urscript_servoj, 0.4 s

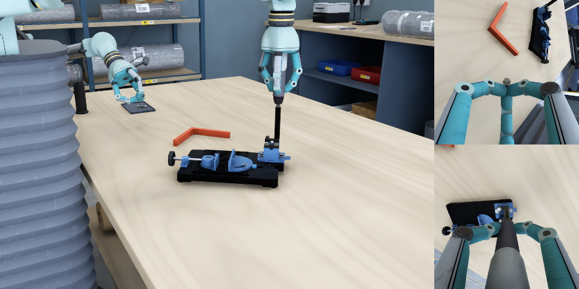R joints 97 20 -115 38 -98 98 -125, 664 -271 204, 0 0 -100, 34 -94 0, 21, tips 0 -19 145, 15 11 145, -15 8 145. L joints 25 51 -36 118 -118 69 -50, 431 147 108, 23 -72 -66, 22 -62 75, 1, tips 0 9 132, 8 -4 132, -6 -4 131. Torso joints 368. Base. Camera 49 -1140 438, 43 84 -34, 89 -46 -1
servoj([1.7012, 0.3512, -2.0116, 0.6622, -1.7038, 1.7141, -2.1896]) # right
rq_move(218) # right
set_thumb([0.000, -0.019, 0.145]) # right
set_index([0.015, 0.011, 0.145]) # right
set_middle([-0.015, 0.008, 0.145]) # right
servoj([0.4371, 0.8922, -0.6238, 2.0598, -2.0642, 1.2043, -0.8694]) # left
rq_move(254) # left
set_thumb([0.000, 0.009, 0.132]) # left
set_index([0.008, -0.004, 0.132]) # left
set_middle([-0.006, -0.004, 0.131]) # left
set_torso([0.368])
set_base([0.000, 0.000, 0.0000])

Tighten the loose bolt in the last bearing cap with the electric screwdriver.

servoj([1.6528, 0.3388, -2.0092, 0.6315, -1.6998, 1.6860, -2.1966]) # right
rq_move(244) # right
set_thumb([0.002, 0.004, 0.133]) # right
set_index([-0.014, -0.008, 0.123]) # right
set_middle([0.014, -0.008, 0.124]) # right
servoj([0.4445, 0.8874, -0.6276, 2.0520, -2.0642, 1.2092, -0.8715]) # left
rq_move(255) # left
set_thumb([0.000, 0.006, 0.130]) # left
set_index([0.006, 0.000, 0.130]) # left
set_middle([-0.005, -0.003, 0.130]) # left
set_base([0.000, 0.000, -0.0002])
